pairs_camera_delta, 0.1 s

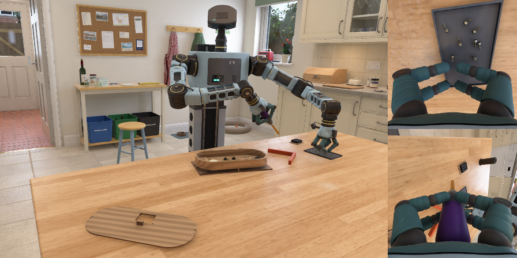R 365 -47 1482, 60 61 52, 71 -71 2, 6, tips 19 -11 109, 19 11 108, -19 13 108, -19 -13 108. L 618 113 1434, -4 96 27, 88 -10 46, 8, tips 19 12 109, 19 -12 109, -19 -12 109, -19 12 109. Base. Camera 1228, 2 -97 -25

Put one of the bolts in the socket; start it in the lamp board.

R: position x=+0 y=-1 z=+0 grip=-6 thumb thumb_x=+0 thumb_y=+10 thumb_z=-8 index index_x=+0 index_y=-14 index_z=-13 middle middle_x=+0 middle_y=-17 middle_z=-14 ring ring_x=+0 ring_y=+16 ring_z=-13 | L: position x=+0 y=+11 z=+4 rotation rx=+0.1 ry=-0.5 rz=+0.0 grip=+1 thumb thumb_x=+0 thumb_y=-1 thumb_z=+0 index index_x=+0 index_y=+0 index_z=+0 middle middle_x=+0 middle_y=+0 middle_z=+0 ring ring_x=+0 ring_y=+0 ring_z=+0 | base forward=+0 left=+0 turn_left=+0.0
